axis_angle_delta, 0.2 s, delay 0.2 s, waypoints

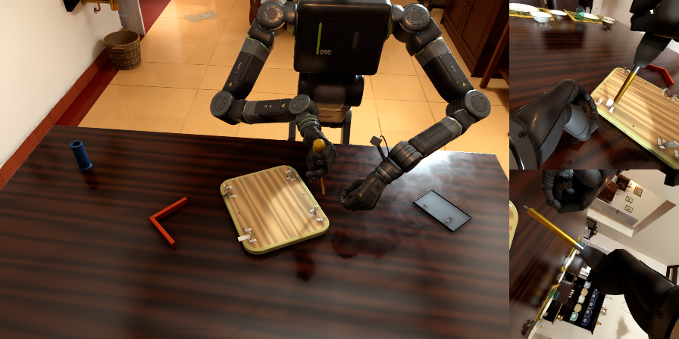R 565 -79 235, 89 -37 -27, 39 92 2, 0, tips 15 59 117, 22 48 123, 5 41 118, -10 39 73, -22 37 70. L 496 19 85, -21 -69 -69, -97 21 7, 0, tips 18 -40 106, 19 -51 108, 6 -43 68, -10 -42 61, -21 -40 55. Base. Camera 1302 -142 943, -73 -8 -68, -11 99 -1

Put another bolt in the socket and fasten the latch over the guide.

right position: 0.8 1.1 0.2; rotation: -0.31 -0.29 0.90 16.2; thumb: 0.8 0.8 -0.4; index: -0.2 -1.0 -0.5; middle: 0.0 0.2 0.1; ring: 0.0 0.2 -0.8; little: 0.2 0.2 -1.0
left position: -0.2 0.3 -1.0; rotation: 0.88 -0.39 -0.27 17.1; thumb: 0.0 -0.2 -0.1; index: 0.0 0.2 -0.1; middle: 0.0 0.0 0.0; ring: 0.0 0.0 0.0; little: 0.0 0.0 0.0
base: 0.0 0.0 0.0
